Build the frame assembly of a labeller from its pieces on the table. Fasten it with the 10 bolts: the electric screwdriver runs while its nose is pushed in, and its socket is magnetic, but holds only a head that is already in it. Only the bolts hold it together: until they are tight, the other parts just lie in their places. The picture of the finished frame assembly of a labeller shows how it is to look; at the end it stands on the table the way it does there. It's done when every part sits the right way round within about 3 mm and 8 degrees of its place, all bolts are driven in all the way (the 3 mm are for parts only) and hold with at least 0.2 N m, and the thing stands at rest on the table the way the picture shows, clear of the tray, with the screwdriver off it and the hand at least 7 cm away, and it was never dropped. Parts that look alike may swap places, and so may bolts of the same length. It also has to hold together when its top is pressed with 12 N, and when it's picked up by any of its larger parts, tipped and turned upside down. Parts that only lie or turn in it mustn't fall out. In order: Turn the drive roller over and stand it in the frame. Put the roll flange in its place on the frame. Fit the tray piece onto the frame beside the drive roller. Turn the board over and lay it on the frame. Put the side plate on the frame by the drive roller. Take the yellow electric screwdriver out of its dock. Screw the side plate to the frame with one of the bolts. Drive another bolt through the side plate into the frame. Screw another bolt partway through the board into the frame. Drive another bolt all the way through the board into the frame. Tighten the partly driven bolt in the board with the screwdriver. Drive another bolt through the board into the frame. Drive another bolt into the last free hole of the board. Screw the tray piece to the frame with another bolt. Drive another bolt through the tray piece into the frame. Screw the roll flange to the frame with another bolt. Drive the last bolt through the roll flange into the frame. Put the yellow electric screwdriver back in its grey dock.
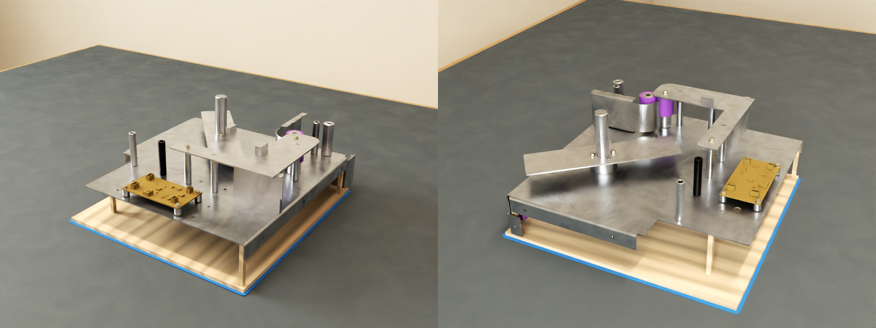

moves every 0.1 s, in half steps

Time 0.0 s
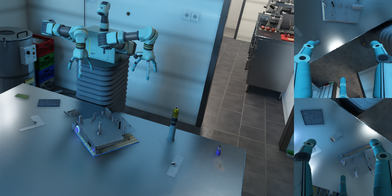C527 R414678668500600500594500465142t500418647i571541647m429541647e356627707 L516664653500600500407500536142t500582647i571459647m429459647e451625671

R499498503 L499496503
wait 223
B500502500
B500507500
B499515500
B499524500
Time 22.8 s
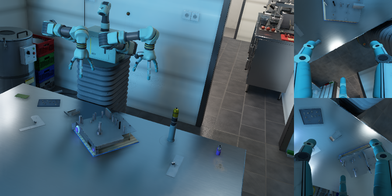C527 R417678667501600500593499465142t500418647i571541647m429541647e359627706 L518663652500600500407500536142t500582647i571459647m429459647e454625670

B499533500
B499541500
B498548501
B498554501
B498558500
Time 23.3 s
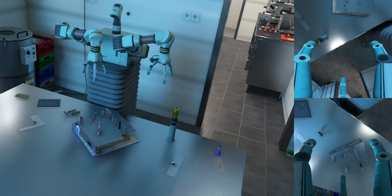C527 R441678659500600500594500465142t500418647i571541647m429541647e380627698 L542664644500600500406500535142t500582647i571459647m429459647e475625663

L502498504 B498562500
B498565500
B498566501
B498566501
B498564501
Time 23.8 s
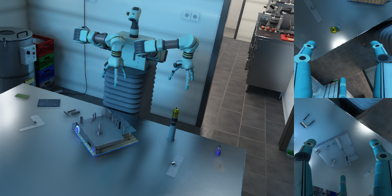C527 R473678647500600500594500465142t500418647i571541647m429541647e412627687 L575664633500600500406500535142t500582647i571459647m429459647e507625652

B498562500
B498558500
B498554500
L496496505 B499548500
B499541500
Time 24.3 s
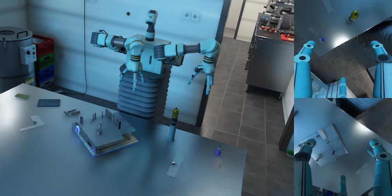C527 R498678639500600500594500465142t500418647i571541647m429541647e439627678 L600664625500600500406500535142t500582647i571459647m429459647e535625643

B499533501
B499524501
B499516500
hold
hold
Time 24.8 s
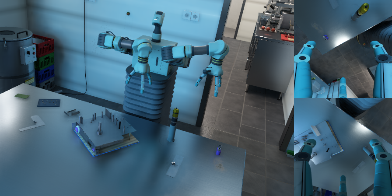C527 R509678635500600500594500465142t500418647i571541647m429541647e450627674 L610664621500600500406500535142t500582647i571459647m429459647e545625640

hold
hold
hold
hold
hold
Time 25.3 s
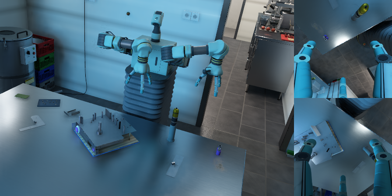C527 R509678635500600500594500465142t500418647i571541647m429541647e451627674 L610664621500600500406500535142t500582647i571459647m429459647e546625639

hold
hold
hold
hold
hold
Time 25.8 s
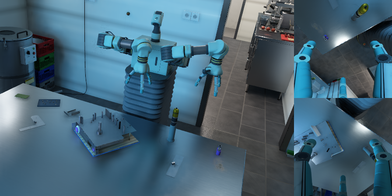C527 R509678635500600500594500465142t500418647i571541647m429541647e450627674 L610664621500600500406500535142t500582647i571459647m429459647e546625639

hold
hold
hold
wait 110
L501498502499498498500
L504500503
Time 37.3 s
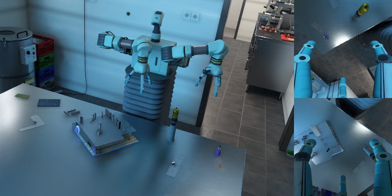C527 R509678635500600500594500465142t500418647i571541647m429541647e451627674 L610664621500600500406500535142t500582647i571459647m429459647e546625639

L507502501500496496500
L513504500501496493500
L517506498500494491500
L520508496499492489500
L522510495500490487500
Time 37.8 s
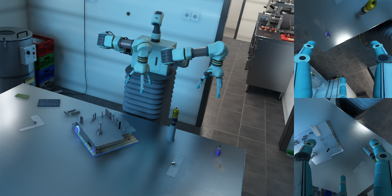C527 R509678635500600500594500465142t500418647i571541647m429541647e451627674 L614666620506600500405505531142t500582647i571459647m429459647e546628638

L527512495499490485500
L531512495500490482500
L536514495499488480500
L537512494500488478500
L542512494498486474500
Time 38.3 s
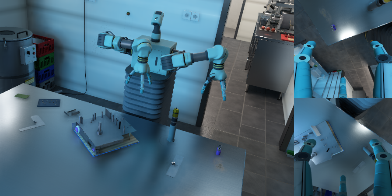C527 R509678635500600500594500465142t500418647i571541647m429541647e451627674 L620669618517598501404517524142t500582647i571459647m429459647e547636635

L545512495499486471500
L549512495499486469500
L551510494498488467500
L555508494499488464500
L555504494498488462500
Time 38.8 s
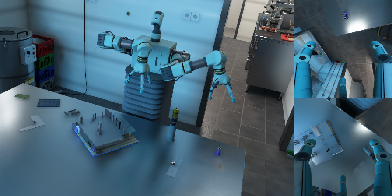C527 R509678635500600500594500465142t500418647i571541647m429541647e451627674 L632671617539592503409538515142t500582647i571459647m429459647e549649632

L557502493499488460500
L557496493497490456500
L558492490498494454500
L555488489499496451500
L553484486498498449500
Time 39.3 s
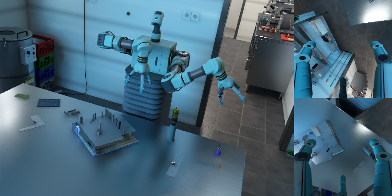C527 R509678635500600500594500465142t500418647i571541647m429541647e450627674 L645671614565576506424565508142t500582647i571459647m429459647e553666630

L548480484499500446500
L543476479498502445500
L537472476499506442500
L529468469501510441500
L520466465501514438500
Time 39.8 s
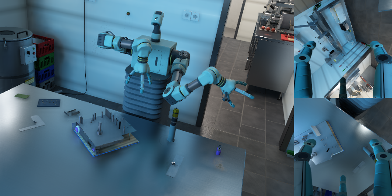C527 R509678635500600500594500465142t500418647i571541647m429541647e450627674 L655665608591540503460591509142t500582647i571459647m429459647e559687633

L509468457503518437500
L496470450503522437500
L482474444505526436500
L467482436508532437500
L450492431510536436500
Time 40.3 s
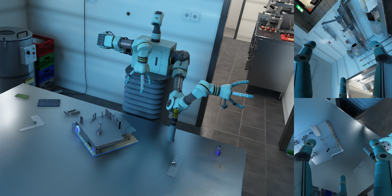C527 R509678635500600500594500465142t500418647i571541647m429541647e450627674 L653658596599496487506599516142t500582647i571459647m429459647e568709643

L437504427510542438500
L424516425511548440500
L421524426509554439500
L424524432505558441500e589572584
L438518442500560444500e600554579
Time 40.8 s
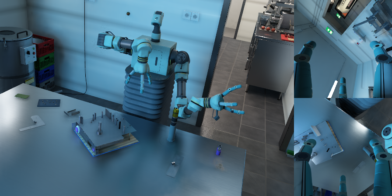C527 R509678635500600500594500465142t500418647i571541647m429541647e450627674 L639661580581461456549586512142t500582647i571459647m429459647e583729660

L451508454495562448500e606536569
L458502463495566455500e613520560
L458504468499568460500e616508557
L454510472506572463500e614496553
L449518477512572467500
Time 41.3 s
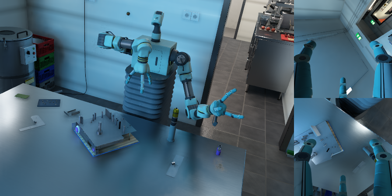C527 R509678635500600500594500465142t500418647i571541647m429541647e450627674 L627663569531440426573564478142t500582647i571459647m429459647e605733673

L450524481517572473500
L453520488523570479500
L461506494523566483500
L470484502519560490500
L476462510513558495500e536468483
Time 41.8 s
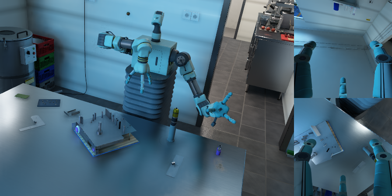C527 R509678636500600500594500465142t500418647i571541647m429541647e450627674 L617667566488449415566560455142t500582647i571459647m429459647e624728680

L482444521510556497500e530466475
L485432532506556499500e520468469
L487426545504554498500e524464472
L485424558503556496500e525460471
L476424567499556489500e524456469
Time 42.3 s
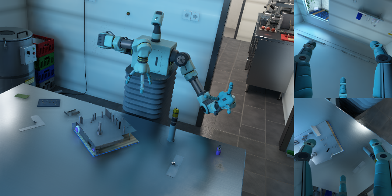C527 R509678635500600500594500465142t500418647i571541647m429541647e450627674 L613653574451454426542562434142t500582647i571459647m429459647e631721675

L455428569492556477500e526448464
L417442562480552454500e528436454
L382466546467544434500
L366492529456536421500
L371514520449530420500
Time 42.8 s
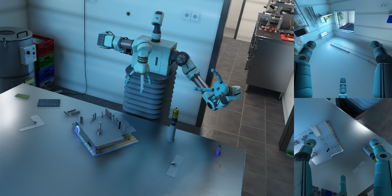C527 R509678635500600500594500465142t500418647i571541647m429541647e450627674 L592646585415472455536533412142t500582647i571459647m429459647e637708667

L389530520447528424500e522422459
L407542524445528429500
L427548529445530434500e525424475
L444552531447532438500
L463556533449534441500e528424485
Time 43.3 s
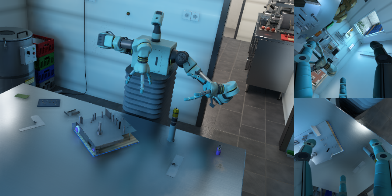C527 R509678635500600500594500465142t500418647i571541647m429541647e450627674 L574657590402505480519481404142t500582647i571459647m429459647e641693661

L480558535450536447500e527428491
L495560534452536451500e527430495
L507562530454536456500e521436498
L511564521458532459500e513444495
L507566510460528462500e505454493
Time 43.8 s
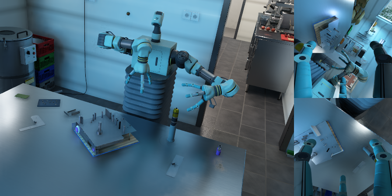C527 R509678635500600500594500465142t500418647i571541647m429541647e450627674 L574671596406534498483449416142t500582647i571459647m429459647e647679660

L503570496462524466500e498464488
L498572488464520465500e493470483
L501574484466520466500e491474482
L505570484466520466500e491474482
L512570485467520468500e492474484
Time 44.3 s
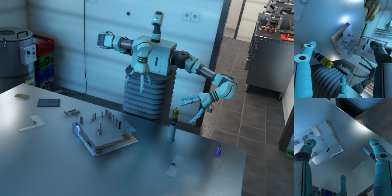C527 R509678635500600500594500465142t500418647i571541647m429541647e450627674 L575688593417556500457437435142t500582647i571459647m429459647e647671658

L519566485469520467500
L526564489471522466500e492476489
L531562490472522467500e493476490
L536560490474524468500e495474491
L541558492476524467500e495476491
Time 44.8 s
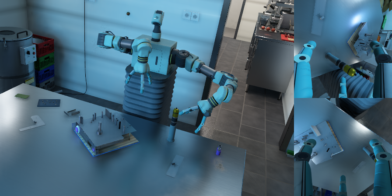C527 R509678635500600500594500465142t500418647i571541647m429541647e450626674 L582702589433574499433439458142t500582647i571459647m429459647e646666656

L545556495477524469500
L547548496479524468500e497480495
L551546498480524470500
L554542499482526471500e497476495
L556540500485526472500
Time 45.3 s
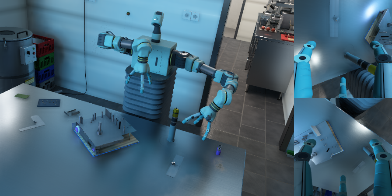C527 R509678635500600500594500465142t500418647i571541647m429541647e450627674 L592713588448586498417449478142t500582647i571459647m429459647e647662656

L559536501486524473500e495478496
L560534502488524473500
L560532502489524474500e499480498
L559530505491524475500
L559526505492522477500e499484498
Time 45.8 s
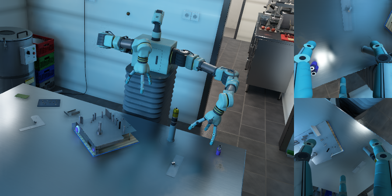C527 R509678635500600500594500465142t500418647i571541647m429541647e450626674 L605721588465594498406465498142t500582647i571459647m429459647e647658656

Re507508501 L558520508492522477500
L557518509493520479500e500484500
Re507510501 L555518510496520480500
L552512509497518481500e496478497
Re507510501 L550516510497518481500
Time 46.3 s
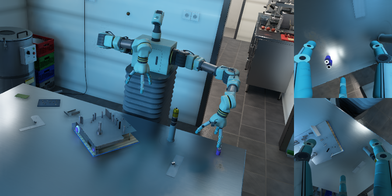C527 R509678636500600500594500465142t500418647i571541647m429541647e450627674 L619727589481598499403481514142t500582647i571459647m429459647e648656658

L548510509498518483500e497480499
Re507508501 L546512510498516483500
L543506509499516485500e496482497
Re507508501 L541508510500514487500
L537502510499512489500e496484497
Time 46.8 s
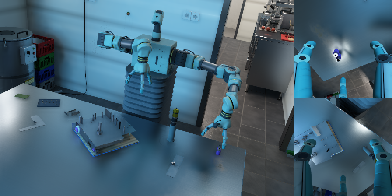C527 R509678635500600500594500465142t500418647i571541647m429541647e450626674 L628729590491600499404492526142t500582647i571459647m429459647e649654659

L535506511499510489500
L530500509499510489500
L525500509500510491500
L523500509501508493500
L520500508502506495500e495494494
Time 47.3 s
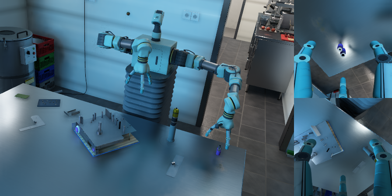C527 R509678635500600500594500465142t500418647i571541647m429541647e450627674 L635730592497600500406498533142t500582647i571459647m429459647e650653660

L514500506502506495500
L510498506
L507498505
L505498504499502498500
hold
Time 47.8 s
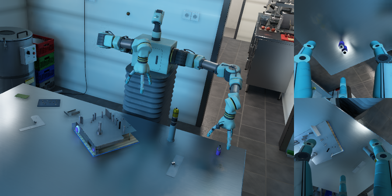C527 R509678635500600500594500465142t500418647i571541647m429541647e450626674 L637731592500600500406500535142t500582647i571459647m429459647e650652660

hold
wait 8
Lt500497500i498501500m502501500
L504508500t500489500i490506500m510506500
L511522494500498500500t500488500i490506500m510506500
L511524494t500490500i491505500m510505500
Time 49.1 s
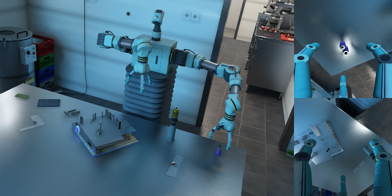C527 R509678636500600500594500465142t500418647i571541647m429541647e450626674 L638732592500600500406500535129t500572647i563464647m437464647e649653659

Lt500493500i491505500m509505500
L500502500499500498500t500494500i490505500m510506500
Lt500495500i491505500m509506500
Lt500494500i491506500m509506500
Lt500493500i491506500m510506500
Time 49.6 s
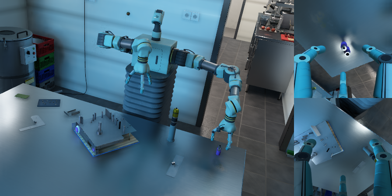C527 R509678636500600500594500465142t500418647i571541647m429541647e450626674 L639735591500600500406500535099t500561647i548472647m452473647e649653658

L499496503t500492500i490506500m510505500
Lt500492500i490505500m510506500
Lt500492500i490506500m510506500
Lt500492500i496502500m504503500
Lt500492500i495503500m505503500
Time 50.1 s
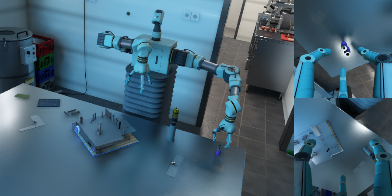C527 R509678635500600500594500465142t500418647i571541647m429541647e450626674 L639735591500600500406500535073t500550647i536479647m464480647e649653658

Lt500489500
Lt500496499i493504498m507503498
Lt500487497i481511494m519510494
Lt500479493i472516488m527516488
Lt500482495i480511492m519511492
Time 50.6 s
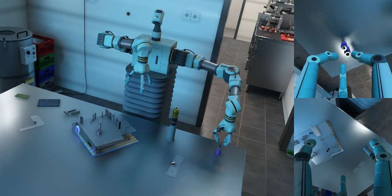C527 R509678635500600500594500465142t500418647i571541647m429541647e450626674 L639735591500600500406500535023t500527643i514492640m486492640e649653658

Lt500506503i514492505m485492505
hold
Lt500512504
hold
hold
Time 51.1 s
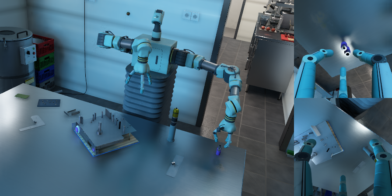C527 R509678635500600500594500465142t500418647i571541647m429541647e450626674 L639735591500600500406500535059t500538647i532481647m467481647e649653658

Lm499499500
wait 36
L497498504
L497508504500498500500
L496518505
L496526505500496500500
L496524505
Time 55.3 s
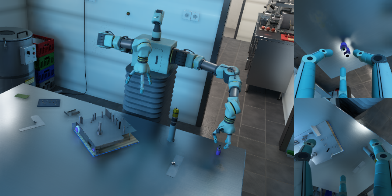C527 R509678635500600500594500465142t500418647i571541647m429541647e450626674 L639737591500600500406500534059t500538647i532481647m467481647e648654657

L497516506
hold
hold
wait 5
L499496503
L499500503
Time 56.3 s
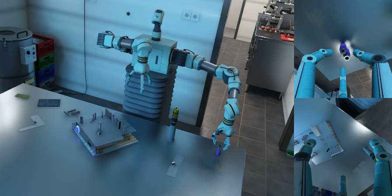C527 R509678635500600500594500465142t500418647i571541647m429541647e450626674 L638740592500600500406500533059t500538647i532481647m467481647e648655657

L499504503
L499508503
L498510501
L498510501
L499510503
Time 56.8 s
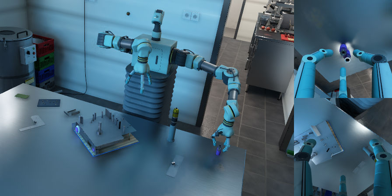C527 R509678635500600500594500465142t500418647i571541647m429541647e450626674 L638742591500600500406500533059t500538647i532481647m467481647e647656657

L499510503
L499510503
L499510503
L497510504
hold
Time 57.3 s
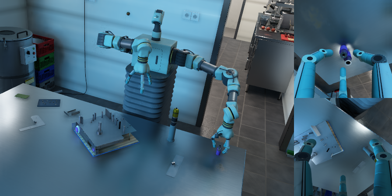C527 R509678635500600500594500465142t500418647i571541647m429541647e450626674 L638745591500600500406500533059t500538647i532481647m467481647e647657656

hold
hold
L499496503
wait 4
Lt500494500i495503500m505503500
hold
Lt500495499i493504498m507504498
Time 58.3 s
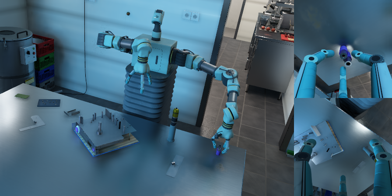C527 R509678635500600500594500465142t500418647i571541647m429541647e450626674 L638746591500600500406500533050t500532647i528484647m471483647e646658656

Lt500491497i487507496m513507496
Lt500486495i482510493m518510493
hold
Lt500491498i490506496m510506496
Lt500495500i495503499m505503499
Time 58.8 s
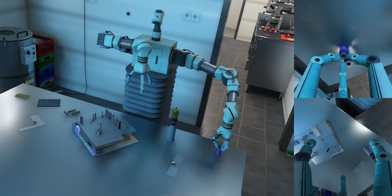C527 R509678635500600500594500465142t500418647i571541647m429541647e450626674 L638746591500600500406500533015t500519643i511492641m489493640e646658656

Lt500495500
Lt500495499i497504499
Lt500492498i494506498m504504499
Li494506497
Lt500492497i493507496m505504498
Lt500491497i493507496m505504498
hold
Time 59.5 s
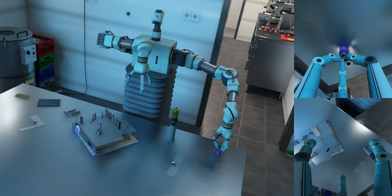C527 R509678635500600500594500465142t500418647i571541647m429541647e450626674 L638746591500600500406500533011t500518644i510492642m492494641e646658656

Li493506497m505504498
Lt500491497i492507496
Lm504504498
Lt500490496i492508495
Lm504504498
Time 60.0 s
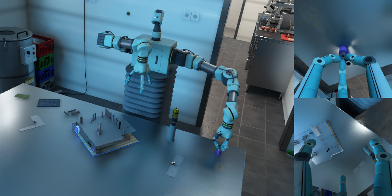C527 R509678635500600500594500465142t500418647i571541647m429541647e450626674 L638746591500600500406500533008t500516645i509491643m495495641e646657656

Lt500490496i492509495
hold
Lt500490496i492509495
Li491509495
Lt500489496
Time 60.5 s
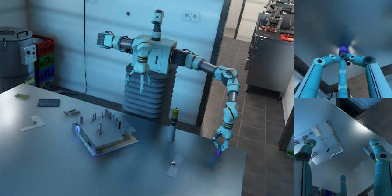C527 R509678635500600500594500465142t500418647i571541647m429541647e450626674 L638746591500600500406500533007t500516645i508491643m496496641e646657656

Li491510494m504504497
hold
Lt500489495
Li491511494
hold
hold
Lm505504497
hold
hold
Lm503504498
hold
Lt500488495
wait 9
Li493511494
hold
hold
Lm503505497
hold
hold
R500500500499500498500 Lt500488494i493512494
R500502496495498496500
